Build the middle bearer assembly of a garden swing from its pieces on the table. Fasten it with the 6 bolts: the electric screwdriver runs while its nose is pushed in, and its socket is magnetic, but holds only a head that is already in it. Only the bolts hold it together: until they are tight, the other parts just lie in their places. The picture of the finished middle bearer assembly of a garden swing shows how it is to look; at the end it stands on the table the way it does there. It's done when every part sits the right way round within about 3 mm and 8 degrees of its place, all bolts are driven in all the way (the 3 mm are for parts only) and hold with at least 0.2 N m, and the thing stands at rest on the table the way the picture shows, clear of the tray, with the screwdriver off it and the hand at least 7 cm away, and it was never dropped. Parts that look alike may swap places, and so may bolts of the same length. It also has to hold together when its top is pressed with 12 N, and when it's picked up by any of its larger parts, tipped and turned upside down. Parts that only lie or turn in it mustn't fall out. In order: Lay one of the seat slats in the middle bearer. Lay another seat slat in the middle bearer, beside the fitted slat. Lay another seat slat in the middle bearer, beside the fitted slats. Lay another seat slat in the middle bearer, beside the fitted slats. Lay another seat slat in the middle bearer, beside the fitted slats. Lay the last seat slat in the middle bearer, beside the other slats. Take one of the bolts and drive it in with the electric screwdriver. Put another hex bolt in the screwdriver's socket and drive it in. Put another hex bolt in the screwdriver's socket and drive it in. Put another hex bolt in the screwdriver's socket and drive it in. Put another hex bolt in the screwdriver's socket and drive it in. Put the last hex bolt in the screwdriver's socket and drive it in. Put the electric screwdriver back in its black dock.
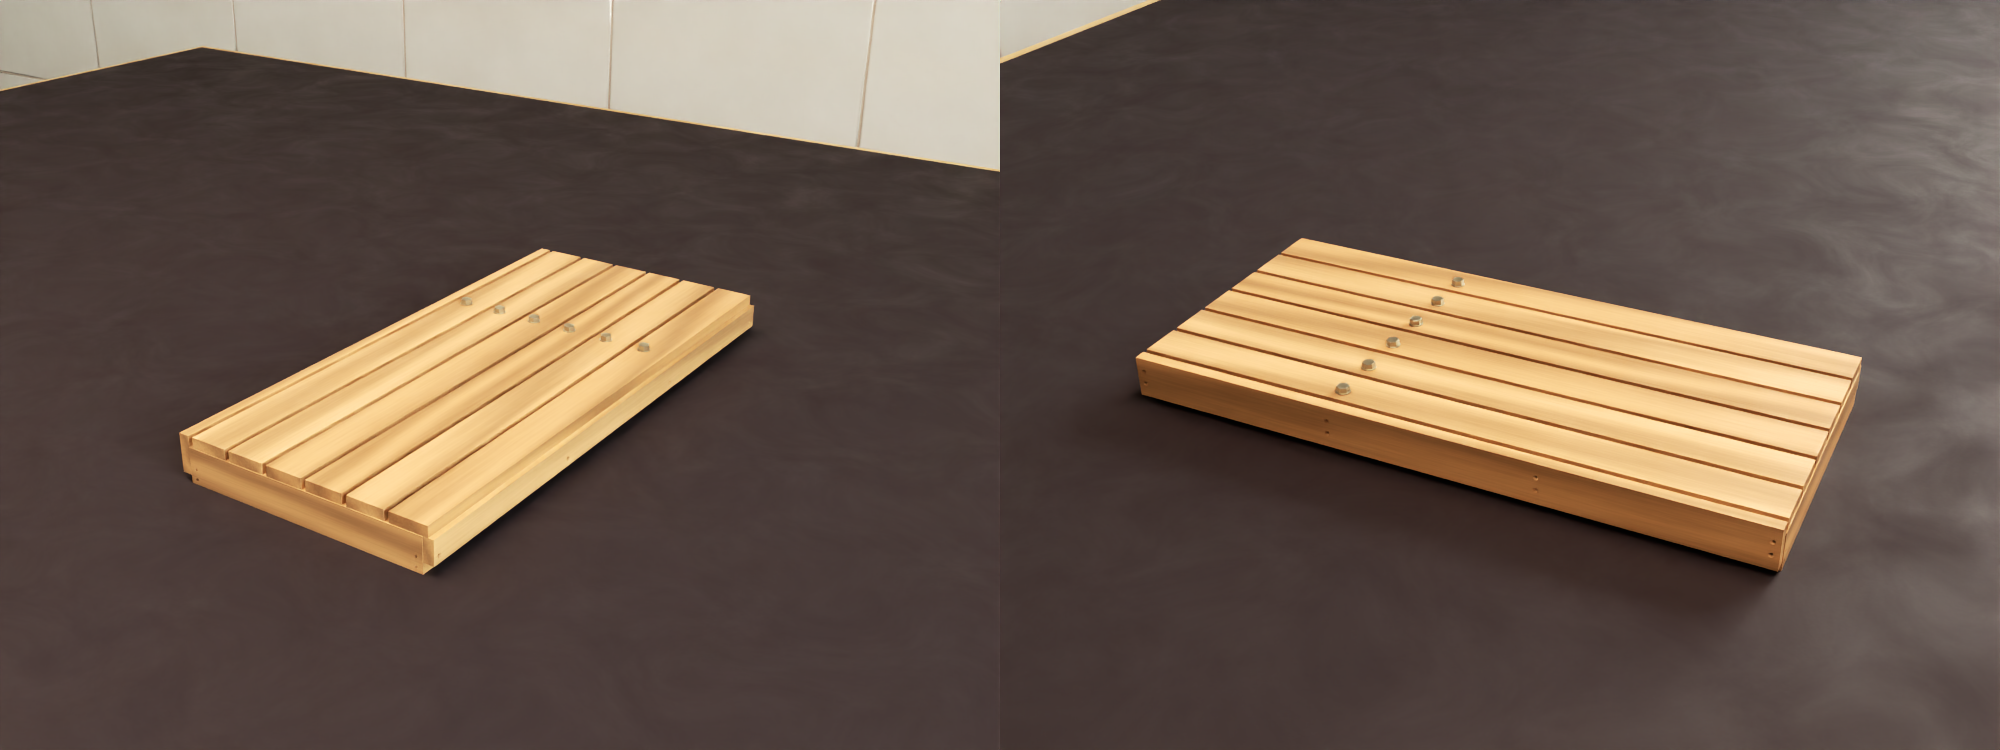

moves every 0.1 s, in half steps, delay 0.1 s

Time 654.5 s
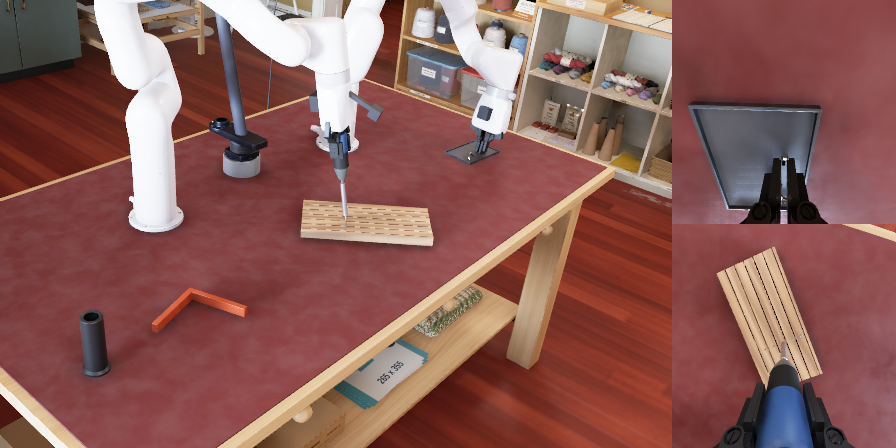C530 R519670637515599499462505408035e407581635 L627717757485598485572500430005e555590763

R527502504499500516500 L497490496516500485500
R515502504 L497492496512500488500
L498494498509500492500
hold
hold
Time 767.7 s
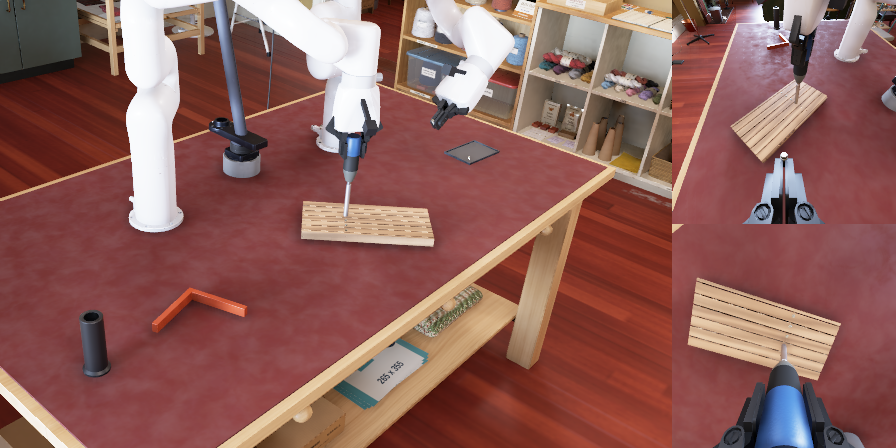C530 R525674642501600496405499469035e423582635 L578667679444563446430500572002e528581757

R493494507493500497500
R487496520485500492500
R483504533476500490500
R479506544469500487500
R476508549467500485500
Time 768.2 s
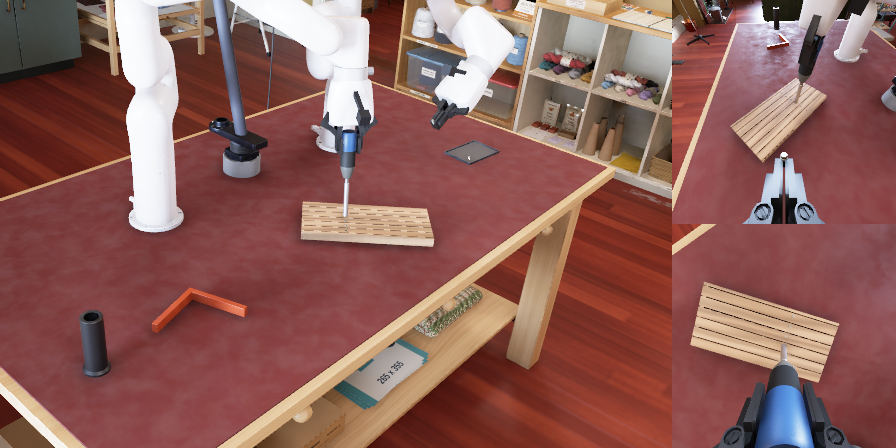C530 R523673647506598482405501470035e420581636 L578667679444563446430500572002e528581758

R474514549467500485500
R476520553465498486500
R478522548467500487500
R478522548467500487500
R484494539478502491500
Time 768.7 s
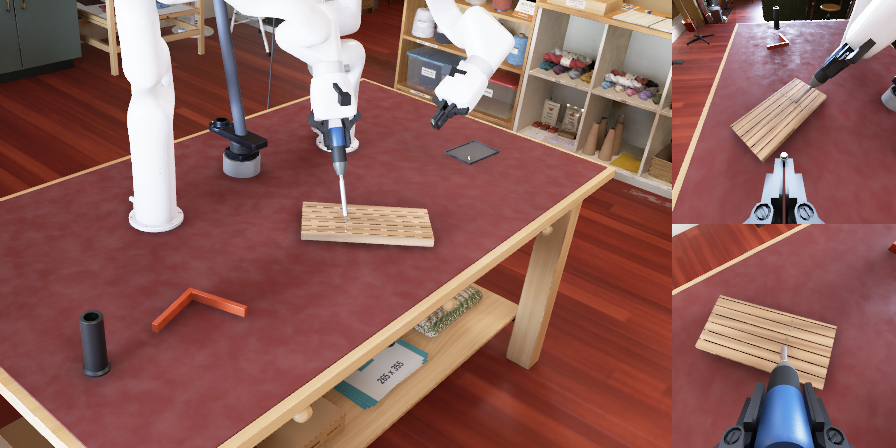C530 R517677658520587455405505468035e419581639 L578667679444563446430500572002e528581758

R494456527491502495500
R516414511510504496500
R530398499526506498500
R544392483538510498500
R545396478542510497500
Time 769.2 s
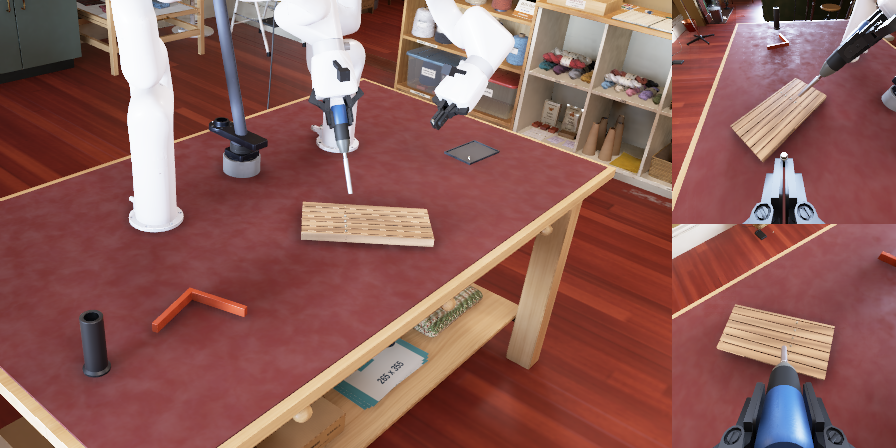C530 R519662663523586455405511472035e417581639 L578667679444563446430500572002e528581758

R546400474544510495500
R544406474544510495500
R543414477543510493500
R541422481543510491500
R543428481543510489500
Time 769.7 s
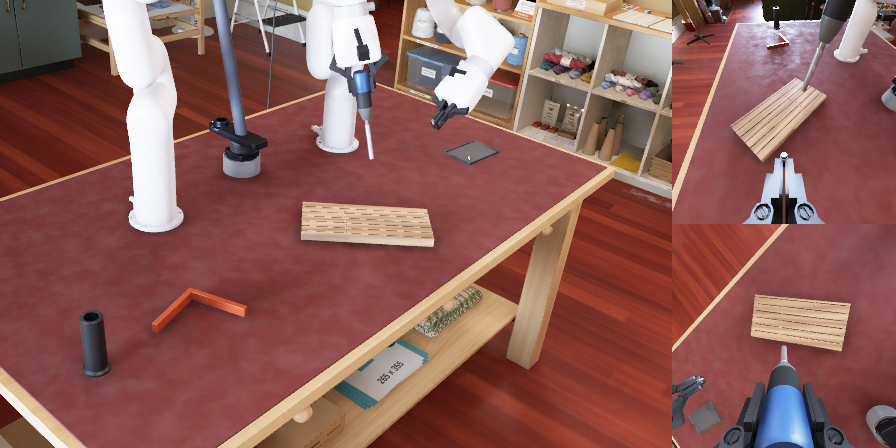C530 R529639658524596488403522487035e412581637 L578667679444563446430500572002e528581758

R544432483543510489500
R544442483541510489500
R545452478542510487500
R547460480542510485500
R547464480540510483500
